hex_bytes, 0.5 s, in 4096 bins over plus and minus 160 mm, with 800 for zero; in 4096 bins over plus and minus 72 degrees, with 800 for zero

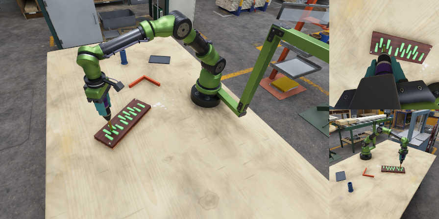R -228 499 487, 0 100 0, 14 0 99, 37. Camera 1430, 1 72 70, 100 -1 0

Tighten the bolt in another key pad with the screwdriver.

7FF8007A080A8067C7B77
